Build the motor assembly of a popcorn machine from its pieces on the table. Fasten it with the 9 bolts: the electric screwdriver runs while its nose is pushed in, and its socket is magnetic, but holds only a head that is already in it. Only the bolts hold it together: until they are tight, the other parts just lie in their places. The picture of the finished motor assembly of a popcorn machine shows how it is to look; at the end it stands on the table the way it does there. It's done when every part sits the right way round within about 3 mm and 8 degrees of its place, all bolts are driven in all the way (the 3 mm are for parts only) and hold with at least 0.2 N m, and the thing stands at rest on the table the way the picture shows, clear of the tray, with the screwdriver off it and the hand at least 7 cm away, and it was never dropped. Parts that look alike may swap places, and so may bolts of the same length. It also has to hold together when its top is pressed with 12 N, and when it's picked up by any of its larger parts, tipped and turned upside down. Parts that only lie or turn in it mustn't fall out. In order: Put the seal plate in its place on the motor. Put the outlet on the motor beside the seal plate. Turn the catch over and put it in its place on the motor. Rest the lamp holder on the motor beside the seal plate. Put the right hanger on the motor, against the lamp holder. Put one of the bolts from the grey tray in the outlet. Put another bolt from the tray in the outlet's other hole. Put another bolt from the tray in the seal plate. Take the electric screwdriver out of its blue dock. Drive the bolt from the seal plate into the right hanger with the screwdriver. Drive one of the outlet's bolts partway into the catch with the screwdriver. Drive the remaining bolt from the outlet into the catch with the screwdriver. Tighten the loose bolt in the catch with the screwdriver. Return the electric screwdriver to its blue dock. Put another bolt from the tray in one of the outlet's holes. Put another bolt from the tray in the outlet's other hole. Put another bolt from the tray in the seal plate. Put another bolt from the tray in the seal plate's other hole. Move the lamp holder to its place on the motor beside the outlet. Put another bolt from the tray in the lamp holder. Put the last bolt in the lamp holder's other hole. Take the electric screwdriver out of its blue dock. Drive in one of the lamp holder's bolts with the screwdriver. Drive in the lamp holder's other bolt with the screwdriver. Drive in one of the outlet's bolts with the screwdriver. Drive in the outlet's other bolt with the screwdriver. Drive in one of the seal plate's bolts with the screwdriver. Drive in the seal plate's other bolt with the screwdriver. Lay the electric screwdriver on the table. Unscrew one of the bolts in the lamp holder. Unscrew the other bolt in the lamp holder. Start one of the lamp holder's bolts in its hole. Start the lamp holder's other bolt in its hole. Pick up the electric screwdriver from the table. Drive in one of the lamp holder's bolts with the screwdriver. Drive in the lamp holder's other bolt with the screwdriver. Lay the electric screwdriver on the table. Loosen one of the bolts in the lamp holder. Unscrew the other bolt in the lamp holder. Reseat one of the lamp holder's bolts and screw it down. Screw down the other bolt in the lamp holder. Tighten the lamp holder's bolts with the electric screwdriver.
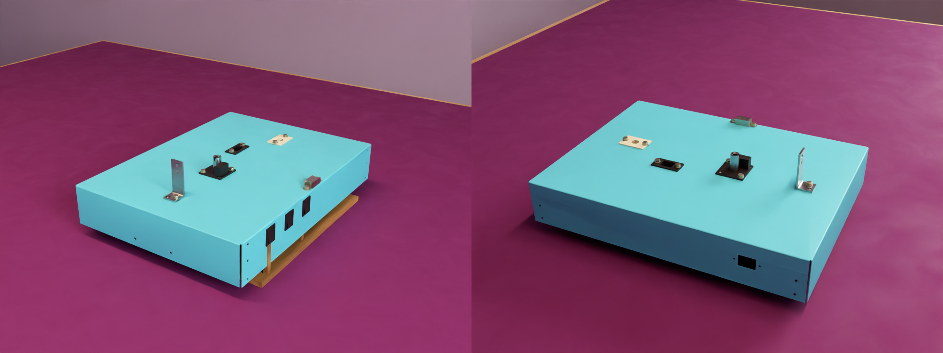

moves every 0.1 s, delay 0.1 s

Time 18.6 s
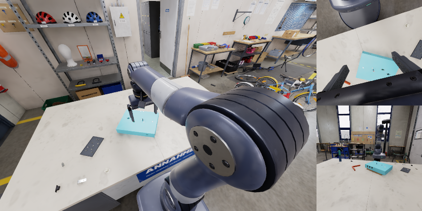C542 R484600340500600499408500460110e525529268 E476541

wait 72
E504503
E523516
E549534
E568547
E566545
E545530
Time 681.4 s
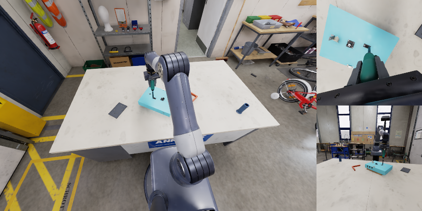C554 R484649404500600498404499472031e509557330 E494554

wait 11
R501499499
R501499498
hold
R501499498
hold
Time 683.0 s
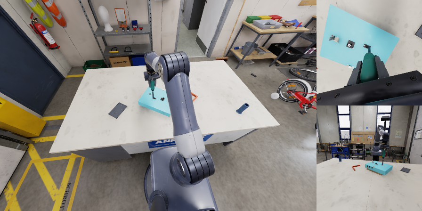C554 R484649403500600499404499472031e509557330 E494554

R501498498
hold
R501499499
R501499500
R501499501
R501500501
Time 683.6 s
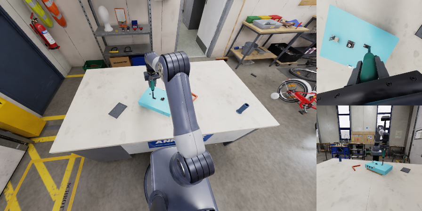C554 R484649403500600499404499472031e509557330 E494554

R501499501
R501499502
hold
R500499500
R499498499
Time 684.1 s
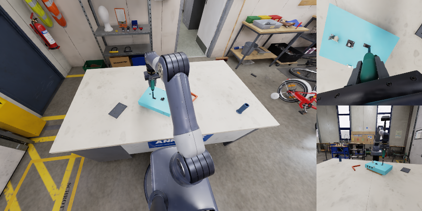C554 R484649404499600498404499472031e509558331 E494554

R499499498
R500499498
R501499498
R502500498
R502500499500500500500
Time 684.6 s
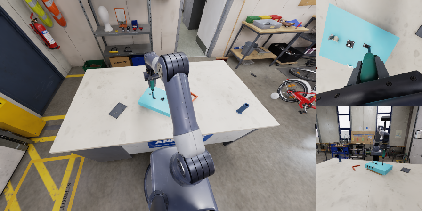C554 R484649404500600499404500472031e509557330 E494554

R501500500
hold
hold
hold
hold
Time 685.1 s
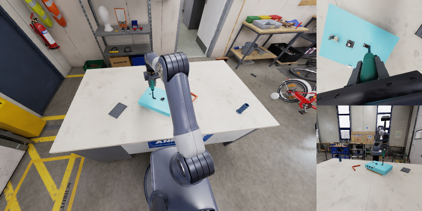C554 R484649404500600499404499472031e509558331 E494554

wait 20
R502493500
R504484501
R513479507500502500500
R525482514500504500500
R533489518500506500500
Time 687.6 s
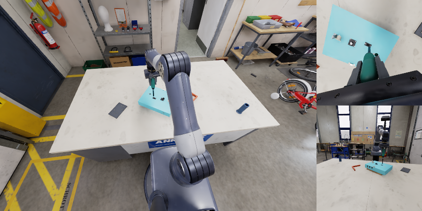C554 R488643406500600498403500474031e512557331 E494554

R535494519501507500500
R531497517501507500500
R526498515500506500500
R520498512500504500500
R516499509
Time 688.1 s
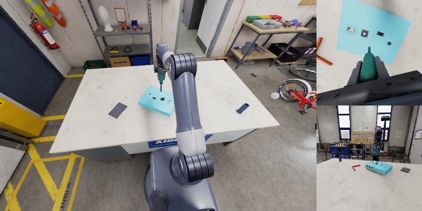C554 R504642416500600498401500486031e519562337 E494554

R511498506501501500500
R505499502
hold
hold
hold
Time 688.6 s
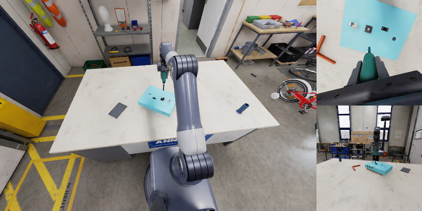C554 R507642419500600499401500487031e520563337 E494554

hold
hold
hold
R501493499e500496501
R501485499e500487501
R501478499e500480501
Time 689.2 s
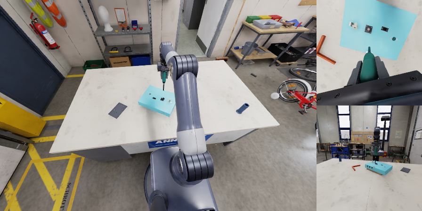C554 R507640419500600499401500487031e520561337 E494554

R500476499e500478501
R500479499e500480501
R501486498
hold
hold
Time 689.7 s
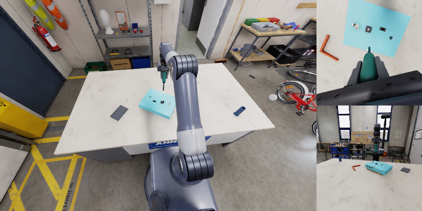C554 R513635417500600499401500488031e526557336 E494554

hold
hold
R500498499
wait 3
R501498499
hold
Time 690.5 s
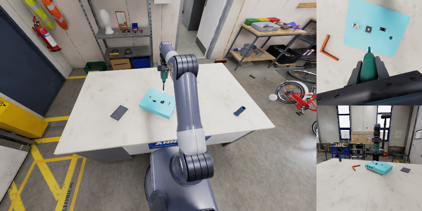C554 R513635417500600499401500488031e525557336 E494554

hold
hold
hold
hold
hold
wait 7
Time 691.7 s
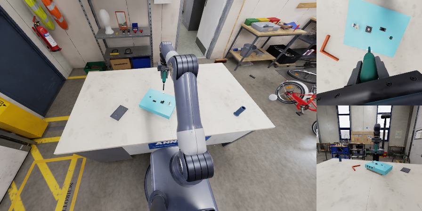C554 R513635417500600499401500488031e525557336 E494554

hold
hold
hold
hold
hold
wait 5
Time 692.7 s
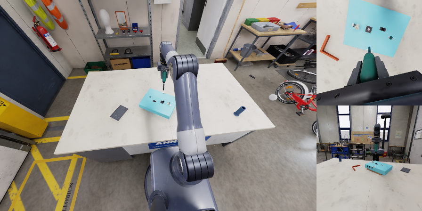C554 R513635417500600499401500488031e525557336 E494554

hold
R500501504
R500505511
R499510518
R498513522500501500500
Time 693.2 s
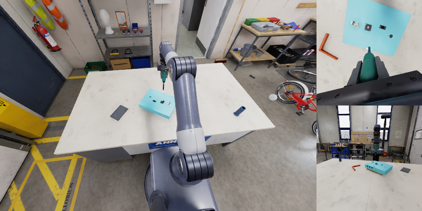C554 R513637422500600499401500488031e525563340 E494554

R497515520
R497517515500500500500
R499516509
R500513504
R501507500
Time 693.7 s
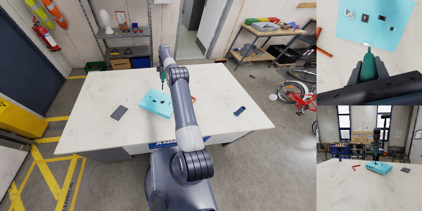C554 R511646430500600498401500488031e524577347 E494554

hold
hold
hold
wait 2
R500499499
hold
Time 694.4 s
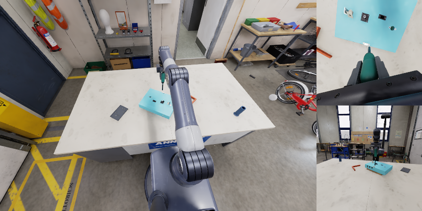C554 R511647430500600498401500488031e524578347 E494554

hold
R501498499
hold
hold
hold
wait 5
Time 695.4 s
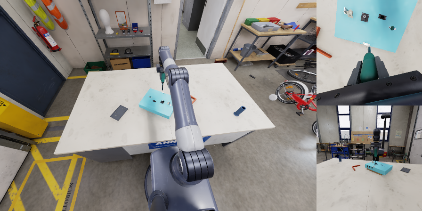C554 R511648430500600498401500488031e524578347 E494554

hold
hold
hold
hold
hold
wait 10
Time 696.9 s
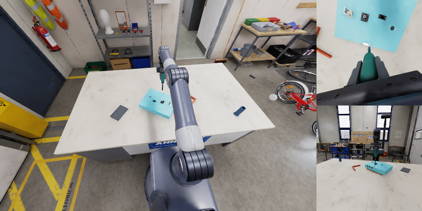C554 R511648430500600498401500488031e524578347 E494554

hold
hold
hold
hold
hold
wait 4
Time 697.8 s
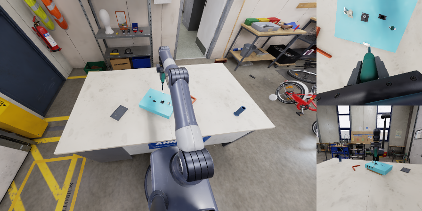C554 R511648430500600498401500488031e524578347 E494554

hold
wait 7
R500500498
R500502496
R501503495
R501503496
